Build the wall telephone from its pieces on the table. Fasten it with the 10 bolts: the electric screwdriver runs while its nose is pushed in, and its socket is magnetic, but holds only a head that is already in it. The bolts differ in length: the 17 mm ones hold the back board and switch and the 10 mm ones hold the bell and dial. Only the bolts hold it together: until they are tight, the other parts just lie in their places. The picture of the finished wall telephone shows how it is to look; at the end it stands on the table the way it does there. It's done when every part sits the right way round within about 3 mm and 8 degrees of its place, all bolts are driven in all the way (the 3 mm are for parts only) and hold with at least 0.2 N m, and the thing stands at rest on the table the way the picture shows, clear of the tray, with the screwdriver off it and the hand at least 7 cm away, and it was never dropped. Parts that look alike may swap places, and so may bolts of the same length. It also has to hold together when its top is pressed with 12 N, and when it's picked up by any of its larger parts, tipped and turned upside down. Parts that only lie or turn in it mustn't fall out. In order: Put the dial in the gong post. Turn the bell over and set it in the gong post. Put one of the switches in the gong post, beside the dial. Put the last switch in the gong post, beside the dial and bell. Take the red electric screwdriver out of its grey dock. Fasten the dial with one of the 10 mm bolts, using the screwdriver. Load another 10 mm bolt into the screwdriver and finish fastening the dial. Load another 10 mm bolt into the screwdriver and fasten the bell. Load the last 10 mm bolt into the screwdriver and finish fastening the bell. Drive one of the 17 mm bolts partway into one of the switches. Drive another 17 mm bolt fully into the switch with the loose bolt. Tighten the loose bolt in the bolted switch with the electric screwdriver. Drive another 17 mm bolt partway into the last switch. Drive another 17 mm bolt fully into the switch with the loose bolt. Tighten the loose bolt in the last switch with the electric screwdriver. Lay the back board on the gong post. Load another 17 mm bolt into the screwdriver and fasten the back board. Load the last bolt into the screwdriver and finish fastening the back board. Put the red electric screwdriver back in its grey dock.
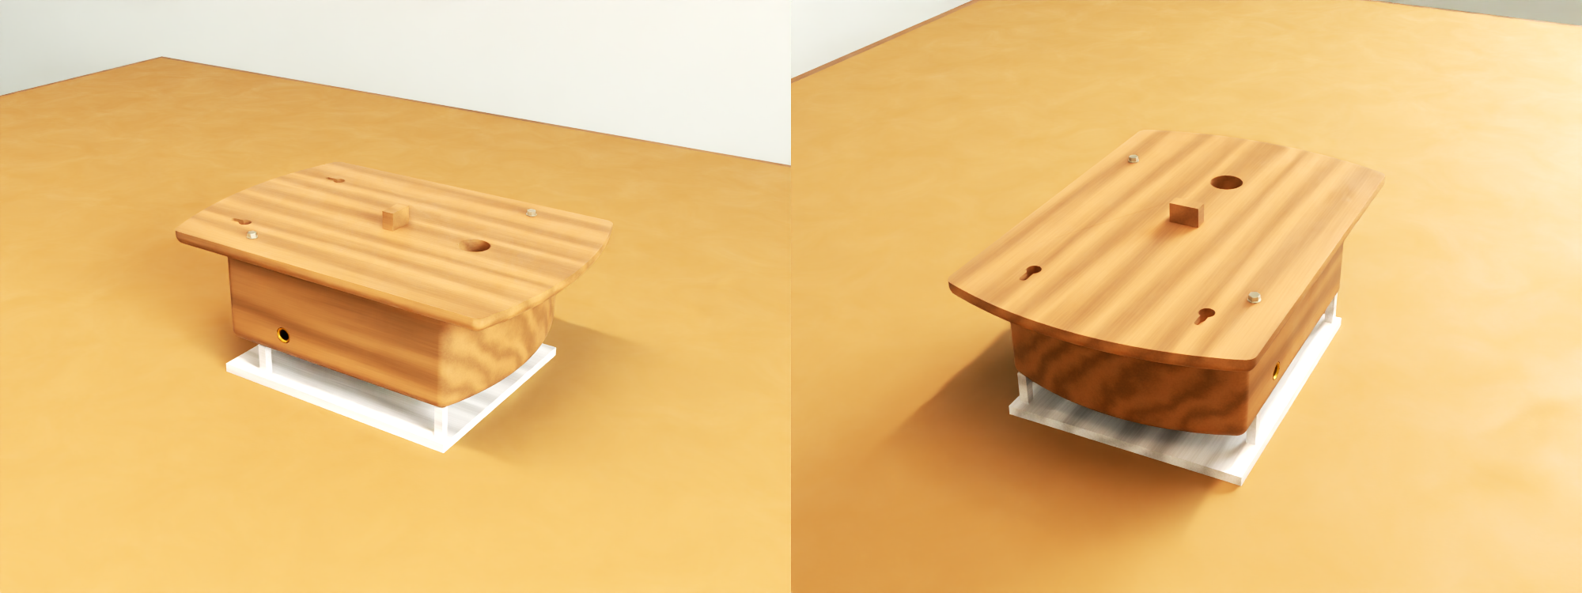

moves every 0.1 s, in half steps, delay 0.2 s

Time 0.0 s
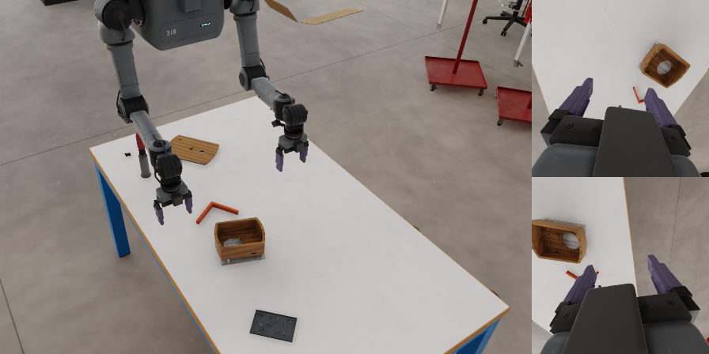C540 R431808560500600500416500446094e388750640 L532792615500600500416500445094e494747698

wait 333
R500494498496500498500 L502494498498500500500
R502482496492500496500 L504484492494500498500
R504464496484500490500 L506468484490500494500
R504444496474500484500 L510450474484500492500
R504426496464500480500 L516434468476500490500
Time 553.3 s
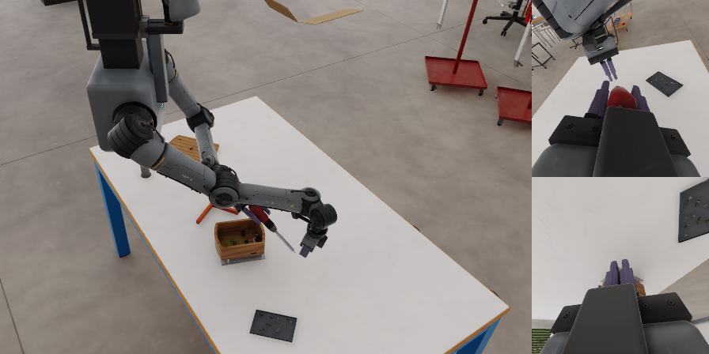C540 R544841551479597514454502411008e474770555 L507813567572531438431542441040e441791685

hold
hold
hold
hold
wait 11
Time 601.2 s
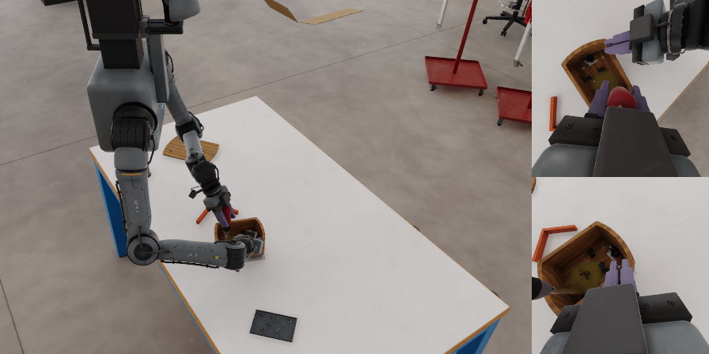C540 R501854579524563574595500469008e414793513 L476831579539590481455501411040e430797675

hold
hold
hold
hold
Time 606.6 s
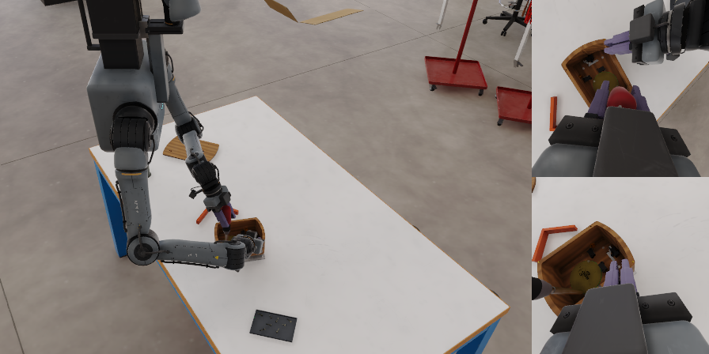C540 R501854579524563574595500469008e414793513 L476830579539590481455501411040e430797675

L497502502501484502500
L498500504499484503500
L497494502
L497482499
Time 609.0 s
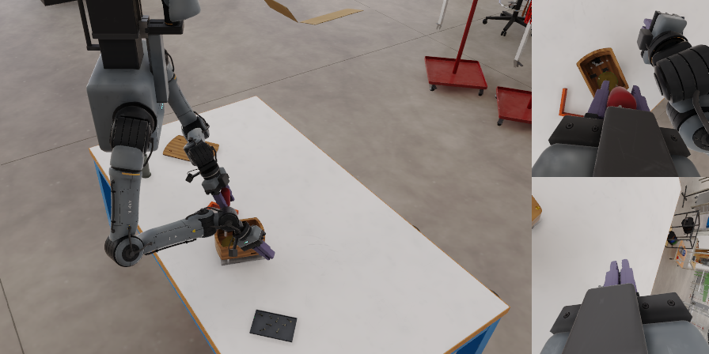C540 R516842544568570479567428481008e404791509 L476809579541590484463501407040e438794670

R509522425473504537500
R509528432486498543500
R505530441499492545500
R499534454508486546500
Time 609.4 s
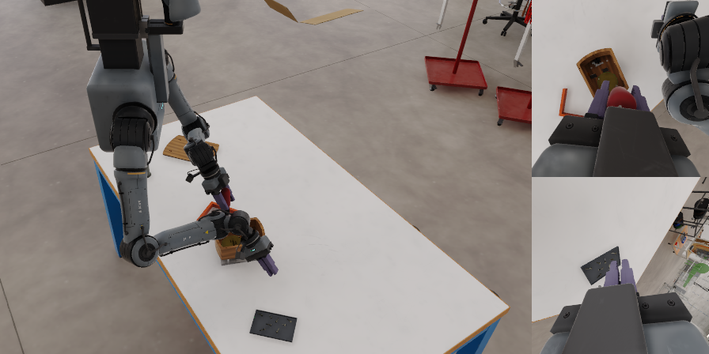C540 R518847528549578462583444492008e413791509 L476809579541590484463501407040e438794670

R497534463516482544500
R496534470522478541500
R495532475527476538500
R493532481529474534500
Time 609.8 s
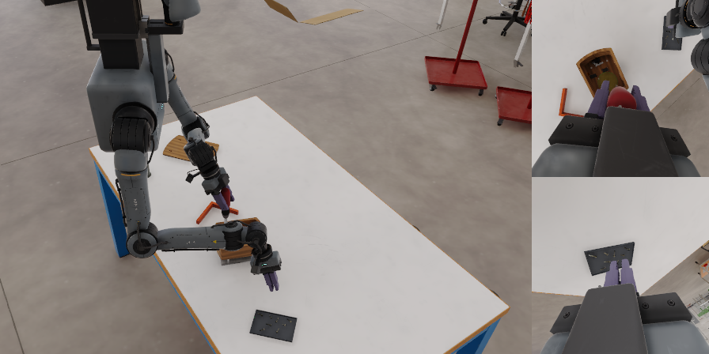C540 R517854519524594477597476501008e413800532 L476809579541590484463501407040e438794670

R493532483530472531500
R492532486531470526500
R491530489535468521500
R489528493537468520500
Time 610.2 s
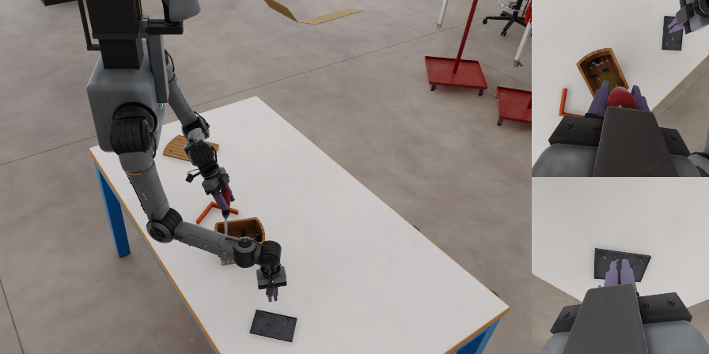C540 R515862515503600503598497519008e430799545 L476809579541590484463501407040e438794670

R490526494536468518500
R490524494532470516500
R491520493530474515500
R493516495523480512500
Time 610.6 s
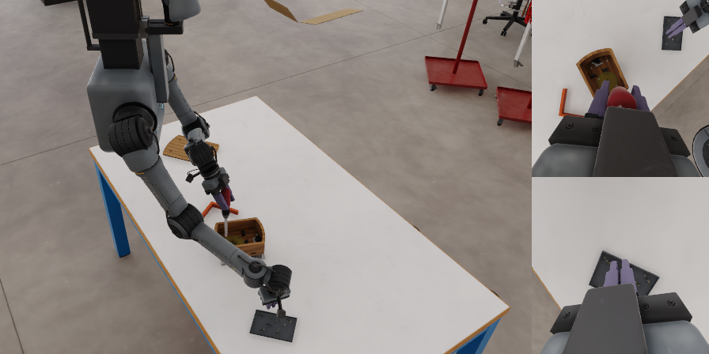C540 R512868514485594529590501543008e446792540 L476809579541590484463501407040e438794670

R495508496516486507500
R496506498509492504500
hold
hold
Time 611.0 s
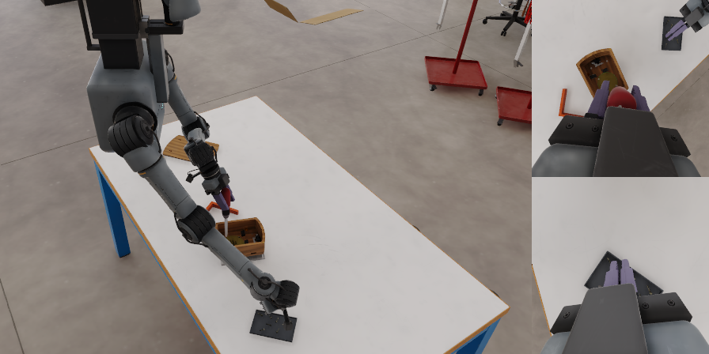C540 R511870514475588540585500553008e454785531 L476809579541590484463501407040e438794670

hold
hold
hold
hold
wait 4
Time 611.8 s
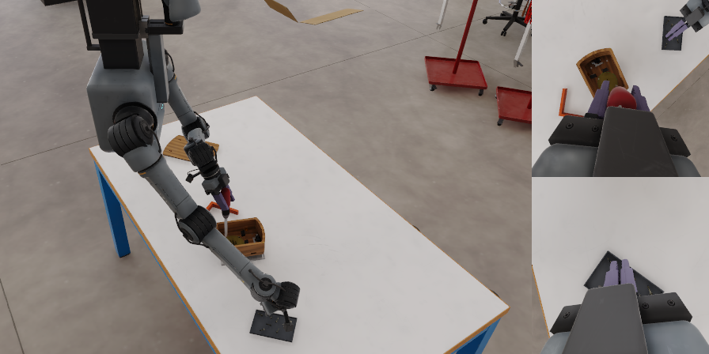C540 R511870514475588539585500553008e454785530 L476809579541590484463501407040e438794670

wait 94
R500504500
R500514500499498498500
R502522499
R502526499500498500500
R503524498
R501518497
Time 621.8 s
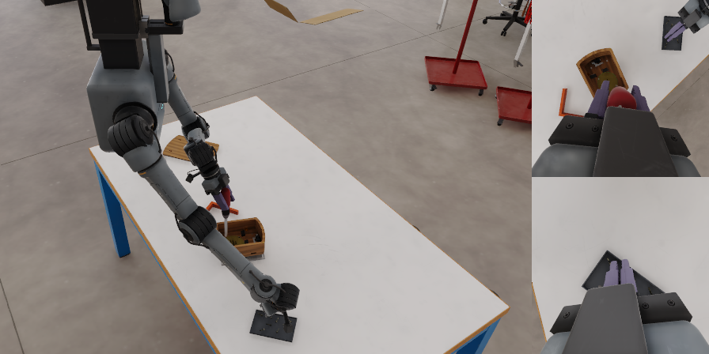C540 R511874514475589539584500554008e456783527 L475809579541590484463501407040e438794670

R500510500
R501504502
hold
hold
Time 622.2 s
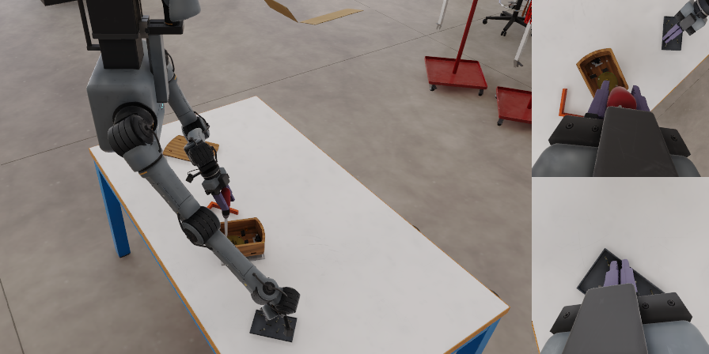C540 R511877513474589539584500555008e458781525 L476809579541590484463501407040e438794670

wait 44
R501502502499500498492
hold
R499502503500500500500
hold
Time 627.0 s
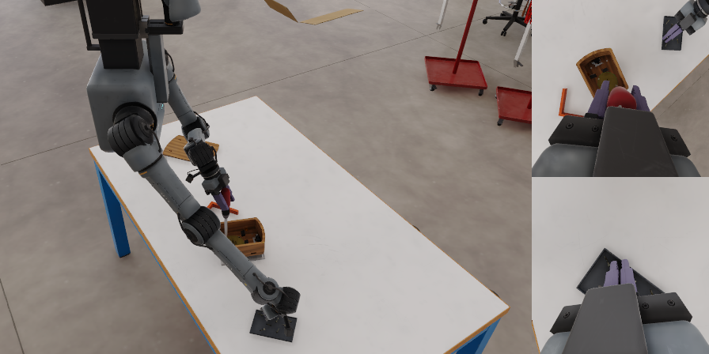C540 R512877513475589538584500555007e458781525 L476809579541590484463501407040e438794670

hold
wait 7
R499500503
R499494503
R500486500
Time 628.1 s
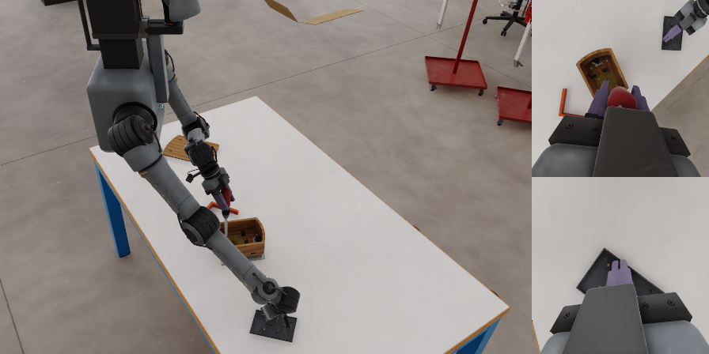C540 R512877513475589538584500555002e458781525 L476809579541590484463501407040e438794670

R497478499499494498500
R490472503496488498500
R480472514494480497500
R472474519493470495500
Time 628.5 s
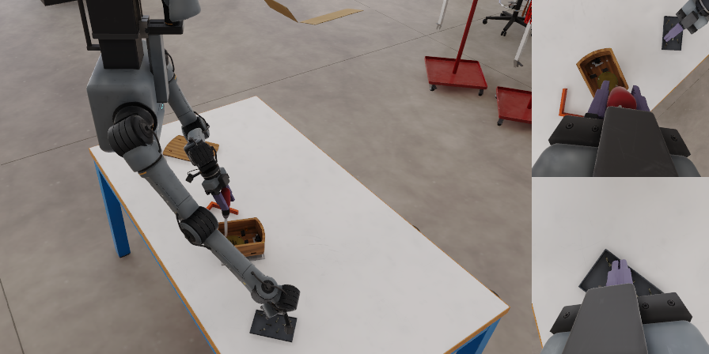C540 R511873513474589537582500557002e454786530 L476809579541590484463501407040e438794670

R466480525491458493500
R461486528488452491500
R458488531488450491500
R458490531488448491500
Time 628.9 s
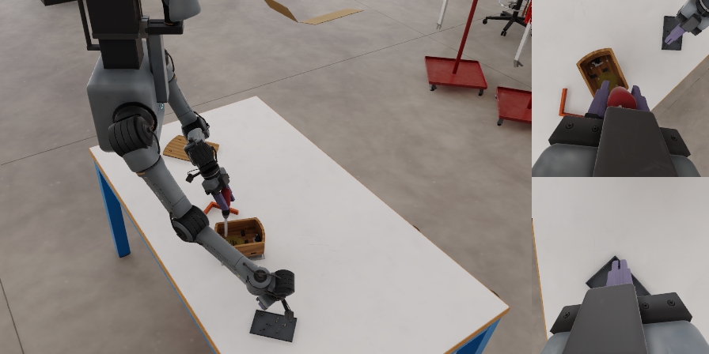C540 R505868518471593523564501577002e443794541 L476809579541590484463501407040e438794670

R459490529485448490500e427526529 L503498501496502498500
R458488527485448490500 L504496502490504494500
R459488529488448491500 L505494509481506491500
R463488528488448491500 L509490511472510484500
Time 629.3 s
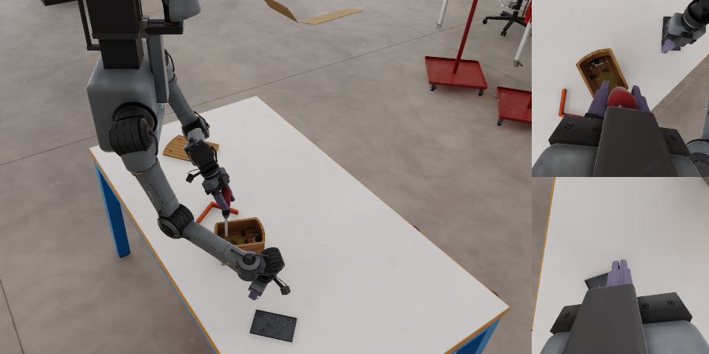C540 R495866524474597501531507595002e428800548 L476809579542589482462499408040e437794672

R464488530488450491500 L511488515465512479500
R463488528488450491500 L508486521459516478500
R464488530487450489500 L499486531456518477500e397510597
R464488530487448489500 L487490538458518476500
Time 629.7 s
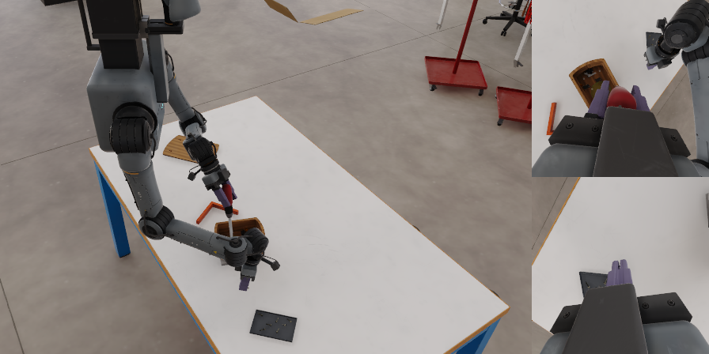C540 R487863530485597483492516598002e412802547 L478807582550576459453483413040e427797689

R467488531488448491500 L482500545460524475500
R467488531488450491500 L477512548461528477500
R465488532487450489500 L476526542464534482500
R465486532487450489500e503458378 L480540533466538485500
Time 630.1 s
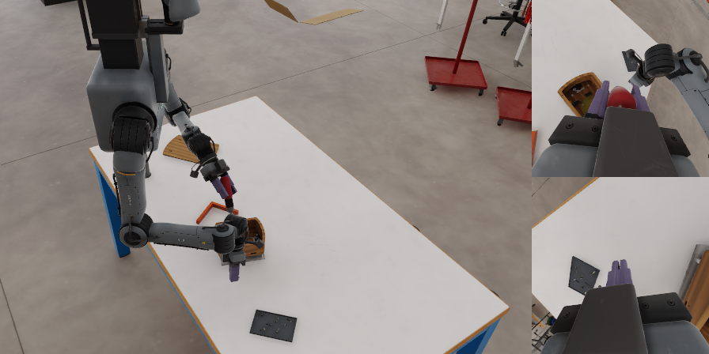C540 R480859537503595469456529585002e400799531 L475807591552549430436468430040e410791714

R470484532488450491500e532448377 L491552524469540486500
R469484534488450491500 L494562522469540486500
R470488532488454491500 L498560517472536488500
R473490525489458493500 L498556508478532490500
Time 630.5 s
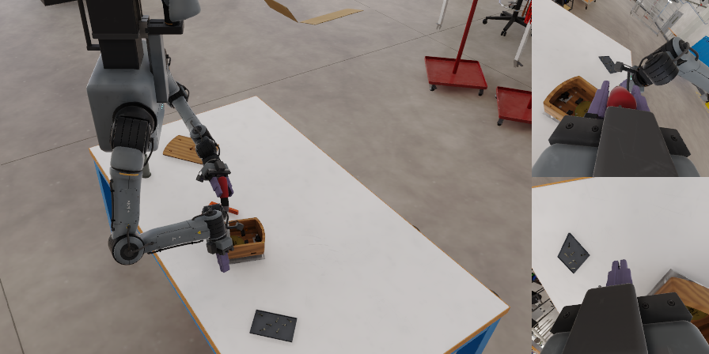C540 R472856545524591465430541559002e407788505 L472816598533523408416463461040e412784725

R482492517491468493500 L498544497483524491500
R491494512494478494500e549480485 L496532489488516495500
R497498506496488498500e529486490 L496522486495508499500
L498512485
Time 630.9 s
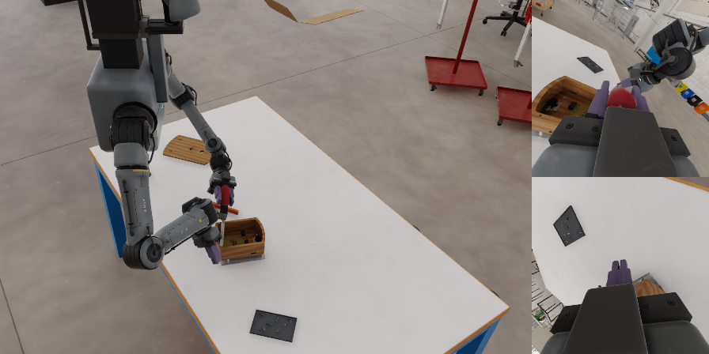C540 R466854551539586467419549533002e423781497 L471828599513505401407465486040e420786719

L498504489
hold
hold
hold
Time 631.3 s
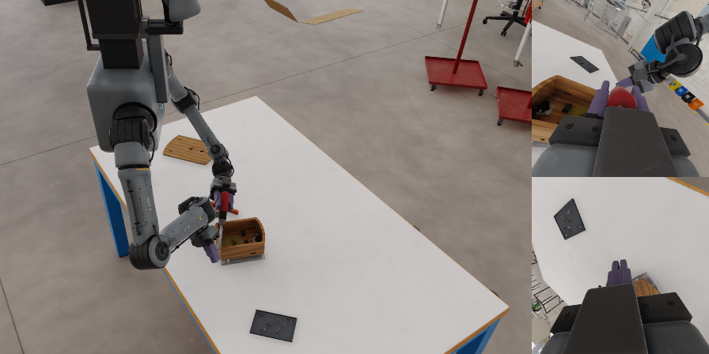C540 R465854551540586468419550530002e424780496 L470830596511504401407465488040e421787717

hold
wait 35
L501498495
L504500491
L504502486
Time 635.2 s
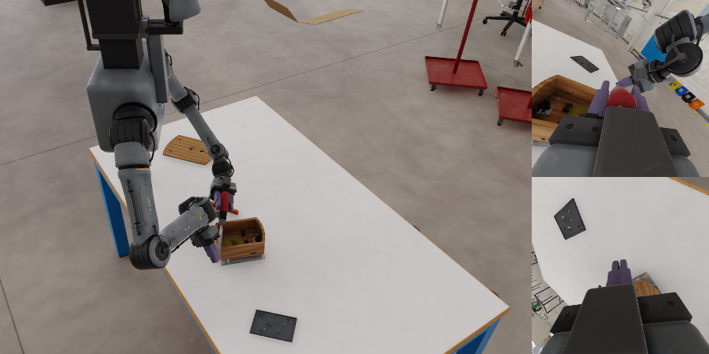C540 R466854551540586468419550530002e424780496 L471830596511504401407465488040e421787717

L503504485
L501504486
R500498500 L501502490
L500502493
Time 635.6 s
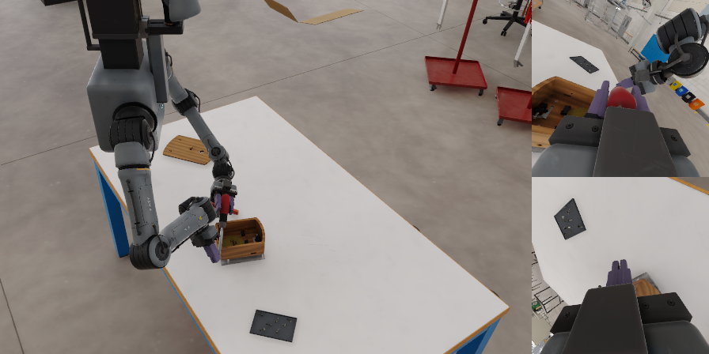C540 R466854551540586468419550530002e424780496 L471831593511504401407465488040e422789715

L499502494
L499500494
L497500495
hold
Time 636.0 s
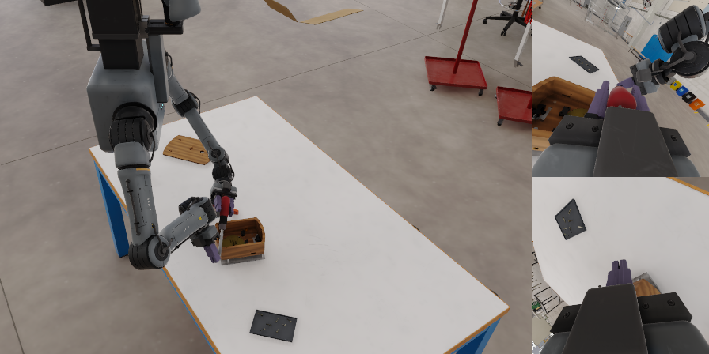C540 R466854551540585467419550530002e424780496 L471832592511504401407465488040e422789714

hold
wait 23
L499500498
L499502503
L499502505
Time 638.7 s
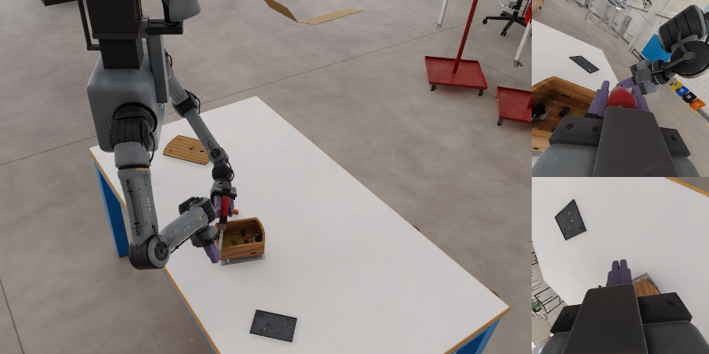C540 R466854551540585467419550530002e424780496 L471832592511504401407465488040e422789713

L495498503
L495494499
L501496495
L507498496
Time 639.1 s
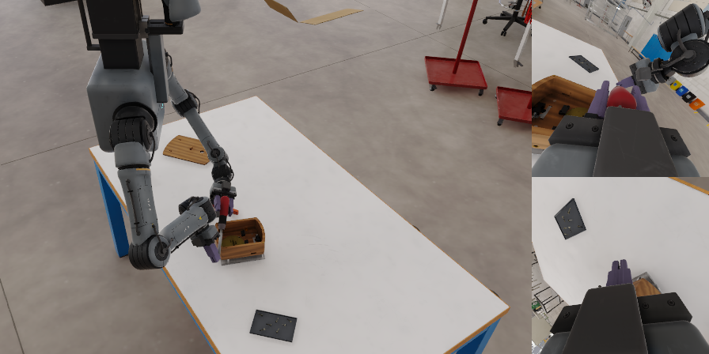C540 R466854551540586468419550530002e424780496 L470832592511504401407465488040e422789714

L503504501
L498504504
L495498499
L498494497
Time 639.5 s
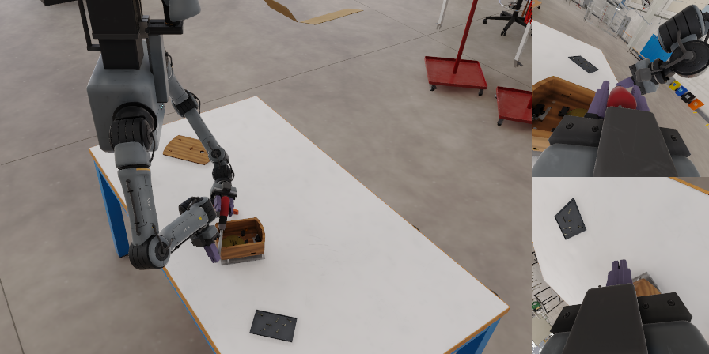C540 R466854551540586468419550530002e424780496 L471832592511503401407465489040e422789714

L505498497
L507502500
L501504502
R498500501 L494502501
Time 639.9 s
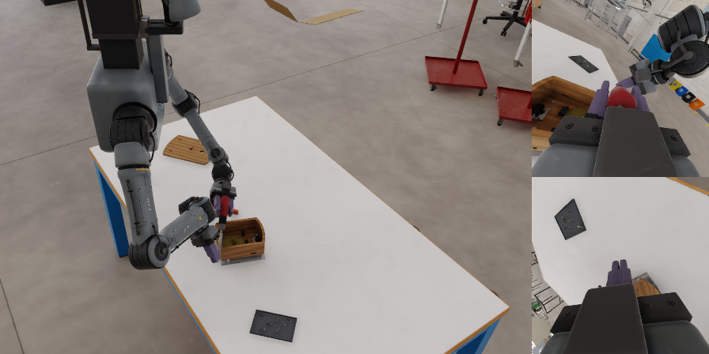C540 R466854551541586468419550530002e424780496 L471832592510504401407465489040e422789713

L496496498
L502494496
L506498499
L505502501
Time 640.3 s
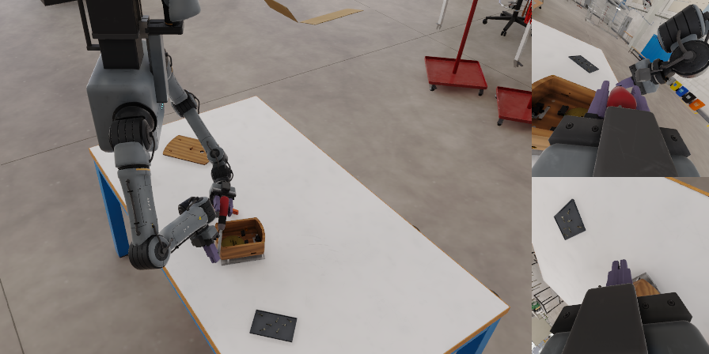C540 R465854551540586468419550530002e424780496 L470832592511505401407465488040e422789714

hold
L499498498
hold
hold
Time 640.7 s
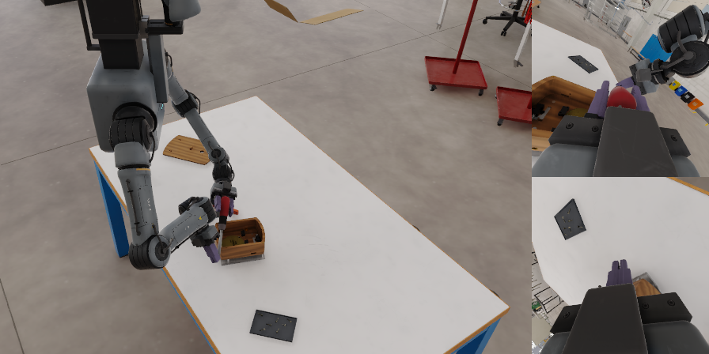C540 R466854551540586468419550530002e424780496 L471832592511504401407465489040e422789713

hold
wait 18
L499500498498502492500
L498500497497510479500
L497500495498514469500
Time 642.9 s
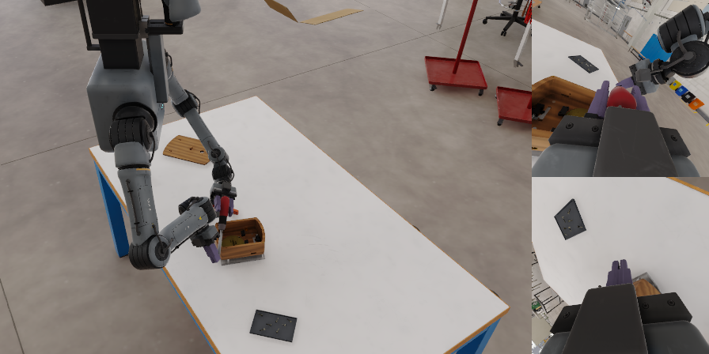C540 R466854551540586468419550530002e424780496 L471832592510503401406467489040e423789713

L498498497497516467500
L496500498497516467500
L495498496499516466500
L495500496499516466500
